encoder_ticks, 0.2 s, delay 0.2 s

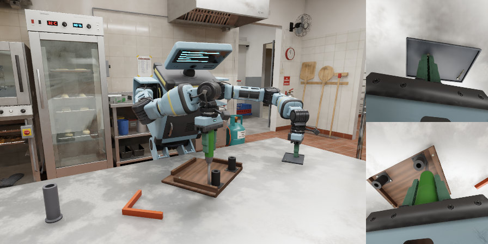R joints 109 22 -59 64 68 -108 17, 644 -204 167, 1 0 -100, 32 -95 0, 33. L joints 114 54 -100 80 89 -74 -126, 568 402 15, 0 0 -100, 47 -88 0, 2. Torso joints 362. Base. Camera 1323 -665 421, -87 45 -19, 46 89 -1
3291,2302,1372,2781,2824,820,2240,33,3350,2665,905,2955,3064,1202,612,2,362,0,0,2048

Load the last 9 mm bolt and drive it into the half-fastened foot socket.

3302,2302,1358,2775,2839,822,2232,24,3357,2669,907,2961,3065,1195,613,4,361,0,0,2048
